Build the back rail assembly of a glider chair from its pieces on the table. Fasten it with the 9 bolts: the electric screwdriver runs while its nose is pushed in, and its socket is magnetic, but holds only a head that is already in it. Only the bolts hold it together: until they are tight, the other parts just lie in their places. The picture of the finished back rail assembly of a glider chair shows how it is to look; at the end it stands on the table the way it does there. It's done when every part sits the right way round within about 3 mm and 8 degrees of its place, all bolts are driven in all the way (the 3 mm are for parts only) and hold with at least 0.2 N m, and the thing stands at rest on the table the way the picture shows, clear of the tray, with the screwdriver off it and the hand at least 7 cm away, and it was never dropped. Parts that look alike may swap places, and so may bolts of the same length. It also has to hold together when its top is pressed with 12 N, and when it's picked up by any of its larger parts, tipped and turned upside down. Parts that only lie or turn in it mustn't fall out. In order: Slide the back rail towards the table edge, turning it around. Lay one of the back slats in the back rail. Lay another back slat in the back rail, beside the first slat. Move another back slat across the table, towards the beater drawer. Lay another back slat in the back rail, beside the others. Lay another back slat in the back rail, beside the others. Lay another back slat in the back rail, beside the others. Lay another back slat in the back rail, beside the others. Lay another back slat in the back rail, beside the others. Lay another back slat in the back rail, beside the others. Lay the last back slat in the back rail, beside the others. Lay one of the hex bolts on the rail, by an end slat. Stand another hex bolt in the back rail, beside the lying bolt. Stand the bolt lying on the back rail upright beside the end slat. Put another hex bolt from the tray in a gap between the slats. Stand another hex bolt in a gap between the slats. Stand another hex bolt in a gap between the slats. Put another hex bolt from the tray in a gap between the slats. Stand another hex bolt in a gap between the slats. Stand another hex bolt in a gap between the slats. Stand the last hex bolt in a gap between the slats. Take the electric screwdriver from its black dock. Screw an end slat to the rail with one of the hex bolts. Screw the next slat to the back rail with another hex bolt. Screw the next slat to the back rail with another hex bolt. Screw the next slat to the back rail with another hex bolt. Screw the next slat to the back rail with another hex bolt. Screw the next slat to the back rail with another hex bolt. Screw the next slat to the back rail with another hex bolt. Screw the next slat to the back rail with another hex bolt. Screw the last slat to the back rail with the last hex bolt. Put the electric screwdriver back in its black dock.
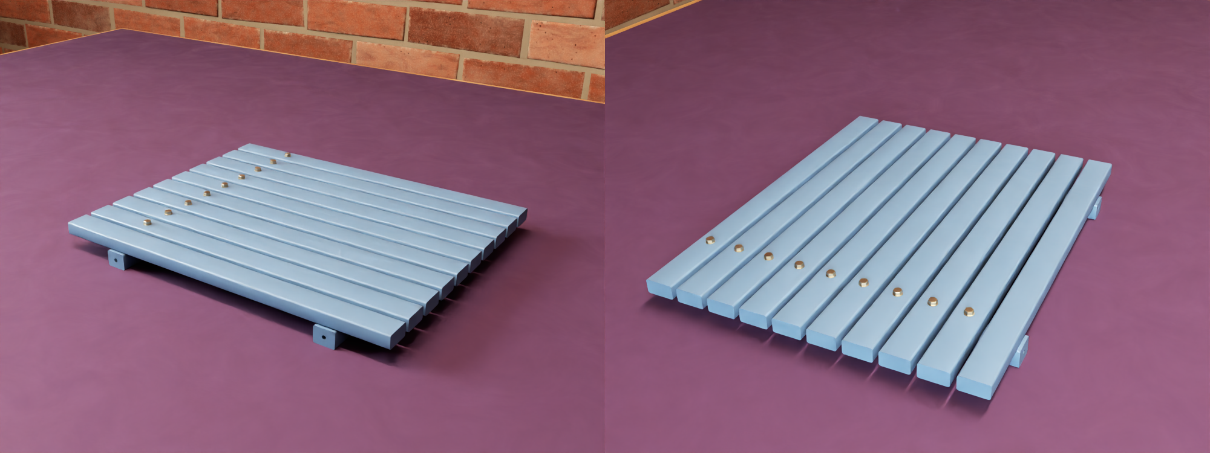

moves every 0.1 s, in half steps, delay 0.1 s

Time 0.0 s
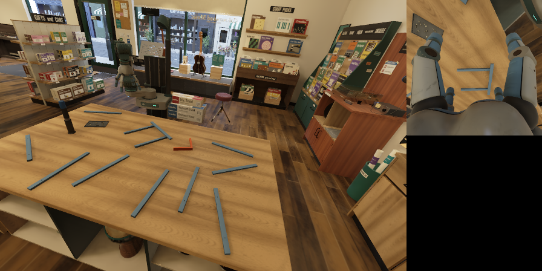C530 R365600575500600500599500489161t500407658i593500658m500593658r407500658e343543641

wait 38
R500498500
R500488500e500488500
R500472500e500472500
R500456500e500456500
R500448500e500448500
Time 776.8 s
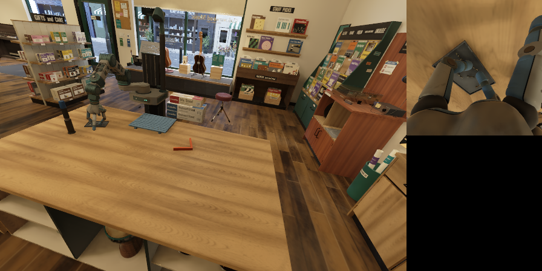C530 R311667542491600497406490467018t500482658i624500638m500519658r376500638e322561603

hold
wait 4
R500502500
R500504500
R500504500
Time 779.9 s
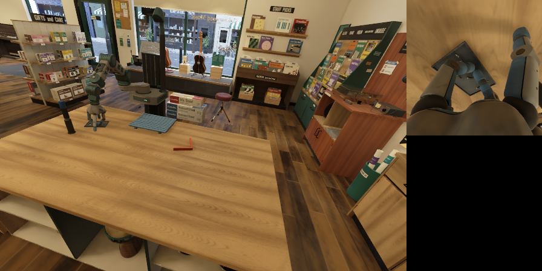C530 R311668542491600497406490467002t500488657i604500653m500510656r396500653e322561603

Rt500504498r502500501
Ri498500501r503500501
Rr503500501
Rr503500501
Ri499500500
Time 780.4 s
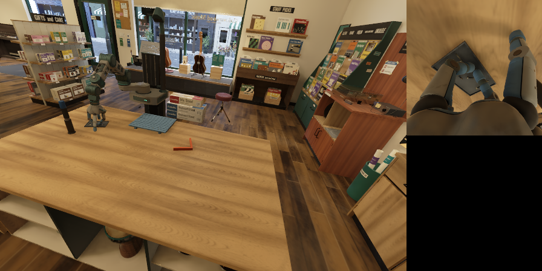C530 R311668542491600497406490467002t500488657i599500655m500510656r402500655e322561603

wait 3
Rr499500500
hold
R500498500
R500494500i501500500
R500484500
R502474500
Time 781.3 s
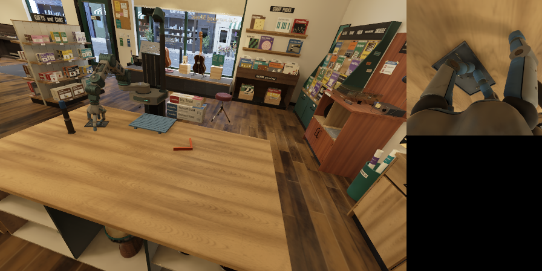C530 R311667542491600497406490467002t500488657i598500655m500510656r401500655e322561603

R508464500
R521458501500502500500
R543464499500506498500i500500499r499500499
R567474497500510498500i501500499m500495497
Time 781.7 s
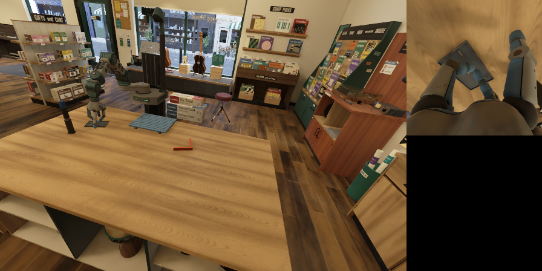C530 R314659542491600497406490468002t500488657i599500655m500510656r401500655e324556606

R588486496501512498500
R598490497501512498500
R603494498500512498500m500494497
R605494498500514498500i499500500
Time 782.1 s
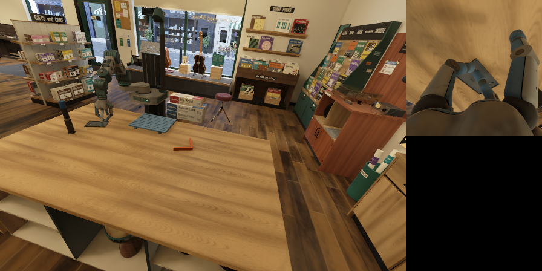C530 R330656542492600497403492475002t500489656i600500655m500510656r400500655e331554605

R603498500501514498500i499500501m500493497r501500501e546504494
R602500505501514496500i498500501r502500501
R601502509499514496500
R604502511499512496500i499500500m500494497
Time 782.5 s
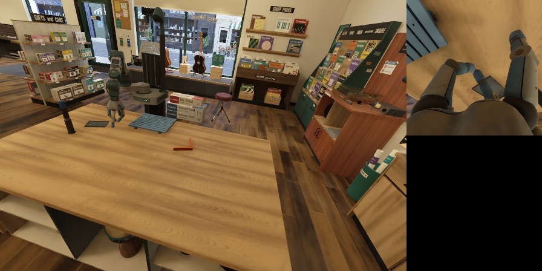C530 R355655542494600498401494487002t500489657i598500655m500510656r402500655e344554603

R602500513501512498500t500503498i501500499m500495497r499500500
R599498514501514498500i503500499m500496498r497500499
R601498517499514496500t500502499i505500498r496500498
R603500523499512496500t500503499r496500498
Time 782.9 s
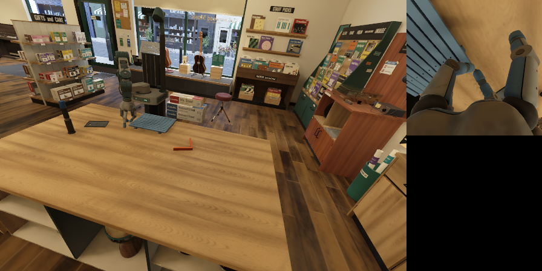C530 R374656544495600499400495496002t500488656i599500655m500510656r401500655e352555602

R601500524501512498500m500495497e550510502
R600502520501514498500r499500499
R598502520501514498500
R599498524499514496500m500496498r499500500
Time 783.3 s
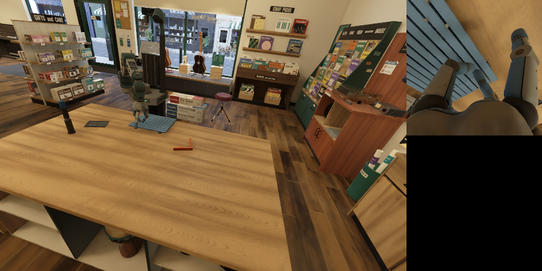C530 R399656549497600499400497507002t500488657i602500654m500510656r398500653e366557602

R598498529499514496500i502500499r498500499
R596498529501512498500
R590502529501512498500r499500499
R579506525501512498500t500502499i502500499m500497498r499500499
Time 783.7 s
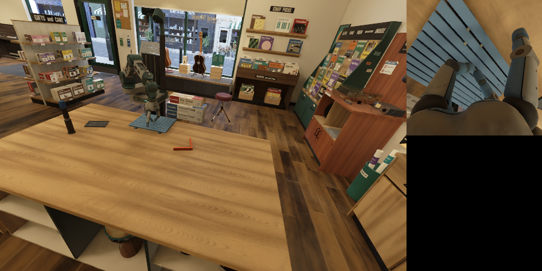C530 R420656555499600500402499517002t500488657i604500653m500510656r396500653e378558603

R554506519500508498500r498500499
R530506511500504498500i502500499e515512502
R512504505m500496498
Rt500503498m500495498r501500500
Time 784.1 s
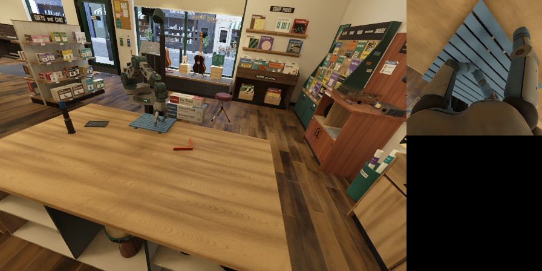C530 R430657559500600500403500523002t500488657i606500652m500510656r394500651e382560603

Ri499500500r503500501
Rr503500502
Ri498500501m500495497r503500502
Ri496500502
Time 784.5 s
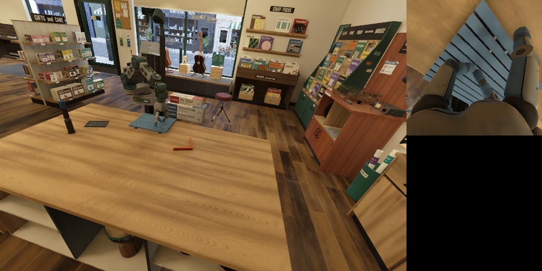C530 R430657559500600500403500523002t500489656i605500652m500510656r397500653e382560603

hold
Rt500504499m500494497r502500501
Rt500505498i497500502m500493496r503500501
Ri497500502r503500502
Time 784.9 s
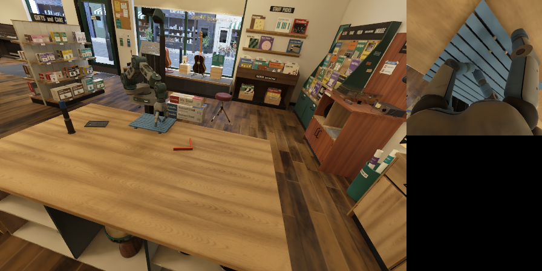C530 R430657559500600500403500523002t500489657i602500654m500510656r399500654e382560603

Rt500504498i497500501m500494497r503500501
R499502494m500495497r501500501
R497506486t500503498i501500499r499500500
R496512476i503500499m500496498r497500499
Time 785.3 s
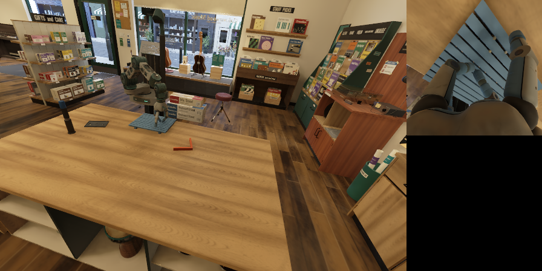C530 R430657558500600500403500522002t500489657i598500655m500510656r402500655e382560603

R494516470i504500498r497500498
R494518475t500504498m500494497
R496516483i499500500m500493496r501500500
R498514492i497500501r502500501
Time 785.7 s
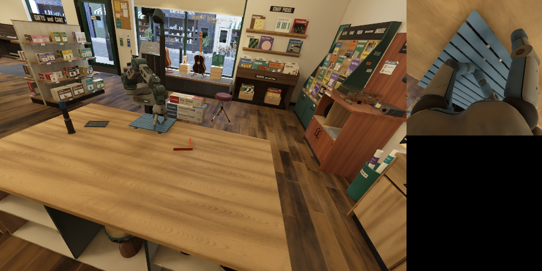C530 R429660553500600500403500523002t500489656i602500654m500510656r399500654e383563599

R502508500i497500502r503500502
Ri498500502
Ri498500501r502500501
hold
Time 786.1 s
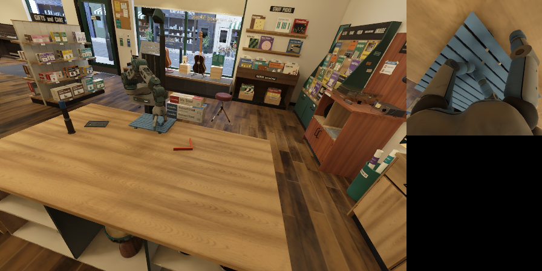C530 R429662552500600500403500522002t500489656i599500655m500510656r401500655e384564598

hold
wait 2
Ri501500500
R500502500t500501499i509500495m500498498r491500495
Rt500496500i518500490m500505500r482500489
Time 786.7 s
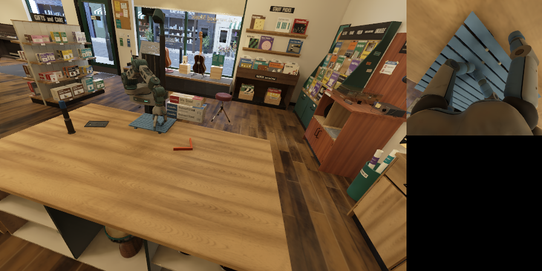C530 R429662552500600500403500522002t500489656i598500656m500510656r402500656e384564598

R500500500t500493501i516500490m500508502r480500487
Ri517500488m500509502
Rm500505502r490500492
Rr493500494
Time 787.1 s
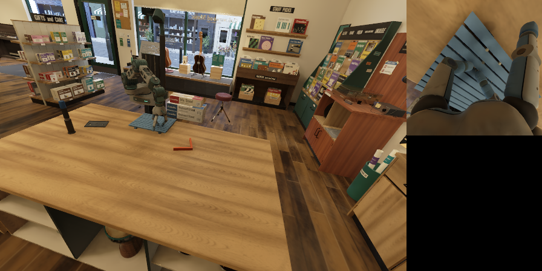C530 R429662552500600500403500522016t500482657i618500643m500517657r382500643e384564598

Ri504500496
hold
R500496500
R500490500
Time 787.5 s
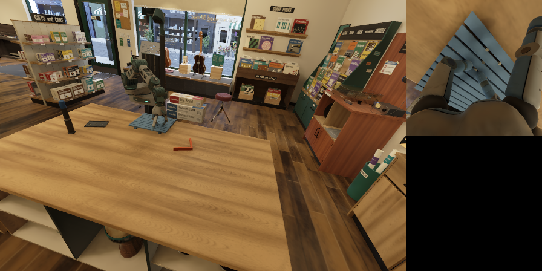C530 R429662552500600500403500522018t500481657i623500639m500518658r377500638e384564598

R500484500
R501482504
R504482515
R505484528
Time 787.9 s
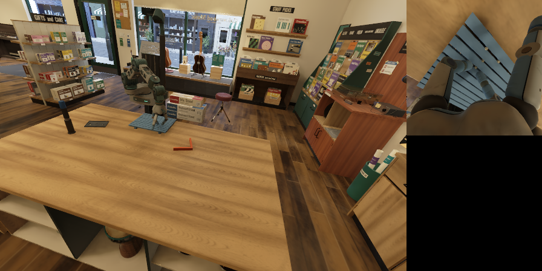C530 R429659552500600500403501523018t500481657i624500638m500518658r377500638e383563599

R507488533
R505492528
R504496515
hold
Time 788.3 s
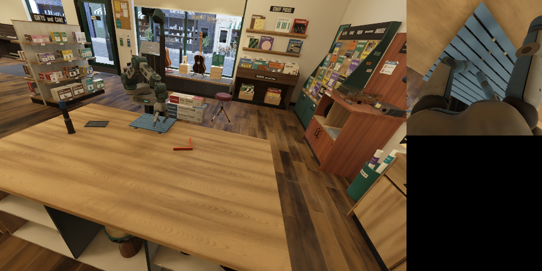C530 R430657559500600500403501522018t500481657i624500638m500518658r377500638e382560603

hold
hold
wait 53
R489500499
R474500496500498500500
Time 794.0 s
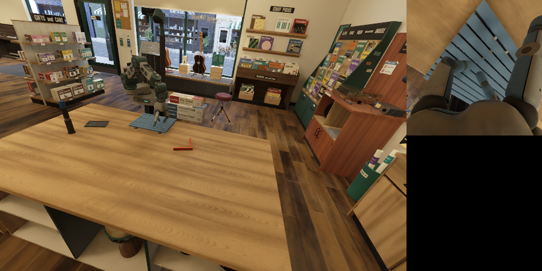C530 R431657559500600500403500522018t500481657i624500638m500518658r377500638e382560603

R448498491500496500500
R424496486500494500500
R405496483500494500500
R398496481500492500500
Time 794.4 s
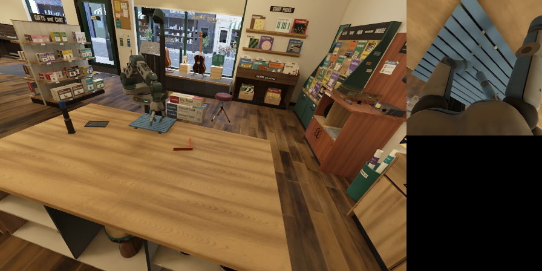C530 R420657557500600500402500520018t500481657i624500638m500518658r377500638e376557604

R395498484500492500500e434490507
R395498486500492500500
R392498490500492502500
R393500492500492502500
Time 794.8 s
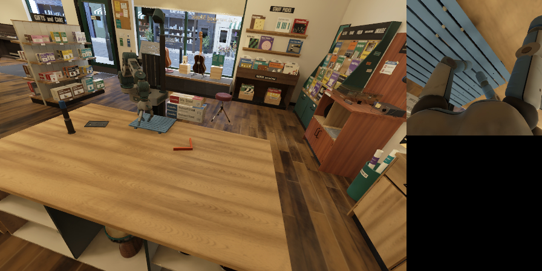C530 R395656554501600499401501513018t500481657i624500638m500518658r377500638e359554606

R391500495500492500500
R391500495500492500500
R391500495500492502500
R394500498500492502500
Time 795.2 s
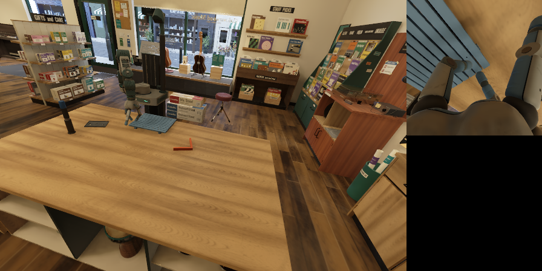C530 R375656553501600499400501508018t500481657i624500638m500518658r377500638e349552608

R395500502500492500500e444500516
R396500506500492500500
R397500510500492500500
R395498510500492500500
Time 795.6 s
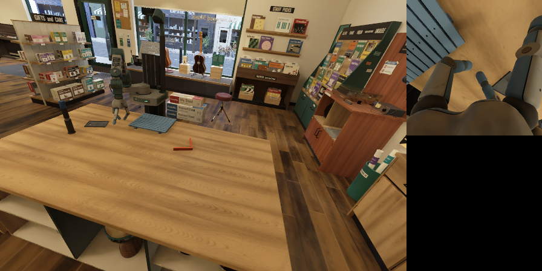C530 R352656553500600499400500501018t500481657i624500638m500518658r377500638e337551611

R394498513502494501500
R394498515502492501500
R397498516500492500500
R399498518500492500500
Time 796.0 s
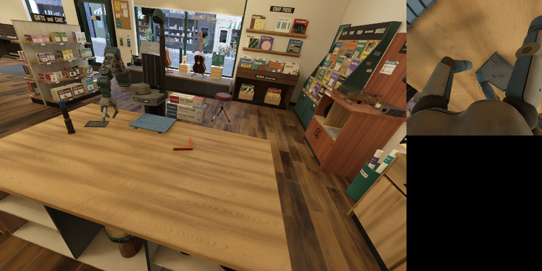C530 R327656556500600500400500494018t500481657i624500638m500518658r377500638e323550616

R411506517500494500500
R431516512500496502500e465514509
R455522509500496502500
R479522507
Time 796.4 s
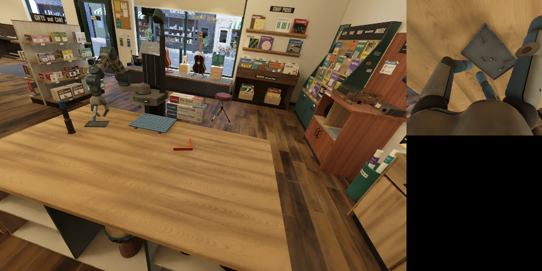C530 R309658559500600501401500490018t500481657i624500638m500518658r377500638e316552618

R496516501
hold
hold
hold
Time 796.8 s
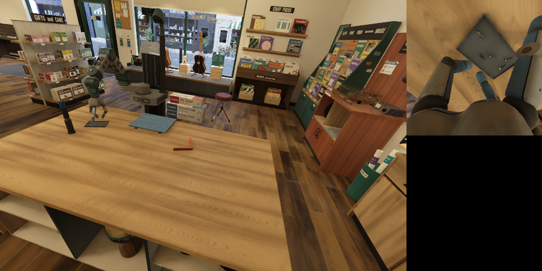C530 R308660560500600501401500489018t500481657i624500638m500518658r377500638e315553617

R500500500
hold
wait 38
R500504494499502496500
R500510484500502494500
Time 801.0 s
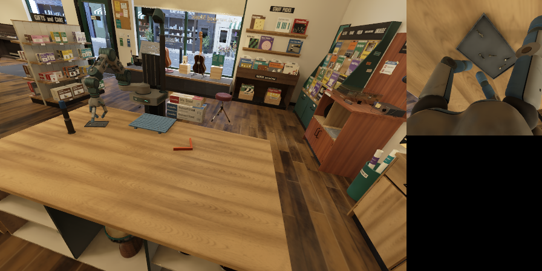C530 R308661559501600500401501489018t500481657i624500638m500518658r377500638e315553617

R499518473501502489500
R500522467501504487500
R500522475499502490500
R498520486500502494500
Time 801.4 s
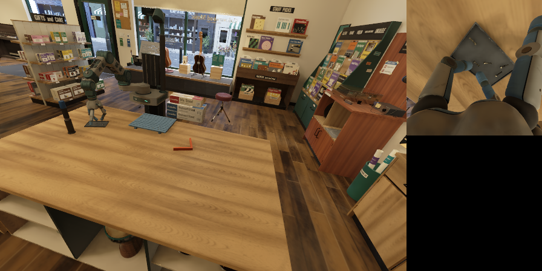C530 R308664554508600501401508491018t500481657i624500638m500518658r377500638e313557612

R501514496
R500508500
R500504502
hold
